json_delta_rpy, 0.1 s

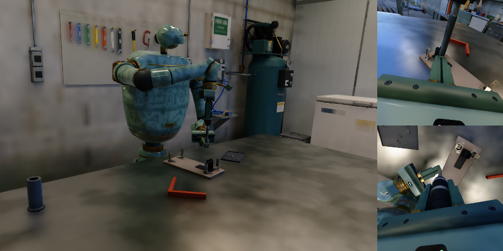R 498 -53 230, 0 0 -100, 71 -70 0, 33. L 490 -47 92, 80 -57 -16, -58 -82 0, 2. Base. Camera 1353 -945 447, -72 66 -21, 67 75 4

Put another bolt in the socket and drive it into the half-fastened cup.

{"right": {"position": {"x": 0.1, "y": -0.2, "z": -3.3}, "grip": 0.00}, "left": {"grip": 0.00}}
